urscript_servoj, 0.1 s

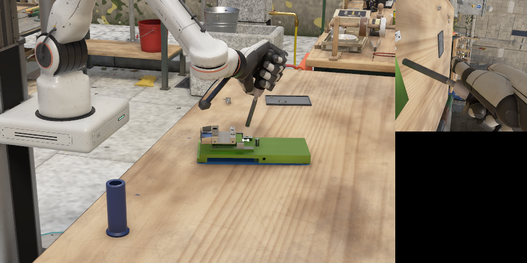R joints 23 27 104 -73 -90 15, 703 2 939, 80 35 -49, -30 94 17, 0, tips 93 135 113, 31 49 92, 8 49 78, -17 49 73, -40 55 84. Torso joints 412. Base. Camera 948 -1615 1415, -27 90 -34, 96 29 0
servoj([0.4085, 0.4657, 1.8085, -1.2778, -1.5692, 0.2600])
rq_move(255)
set_thumb([0.093, 0.135, 0.113])
set_index([0.031, 0.049, 0.092])
set_middle([0.008, 0.049, 0.078])
set_ring([-0.017, 0.049, 0.073])
set_little([-0.040, 0.055, 0.084])
set_torso([0.412])
set_base([0.000, 0.000, 0.0000])

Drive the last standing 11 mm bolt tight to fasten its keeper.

servoj([0.4037, 0.4000, 1.8781, -1.2981, -1.3862, 0.2595])
set_thumb([0.091, 0.136, 0.113])
set_index([0.032, 0.050, 0.087])
set_middle([0.008, 0.053, 0.079])
set_ring([-0.017, 0.051, 0.070])
set_little([-0.040, 0.055, 0.083])
